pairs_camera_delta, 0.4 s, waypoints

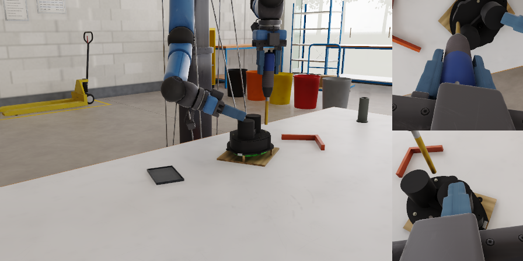R 138 -46 1148, 92 35 17, 8 26 -96, 0. L 225 -189 1170, 1 96 26, -99 5 -15, 39. Base. Camera 389, -1 -97 -25

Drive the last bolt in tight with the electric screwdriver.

R: position x=+0 y=+3 z=+1 rotation rx=+0.1 ry=-0.3 rz=+0.6 | L: position x=-1 y=+17 z=+9 rotation rx=-0.1 ry=+0.0 rz=+0.0 grip=-39 | base forward=+0 left=+0 turn_left=+0.0
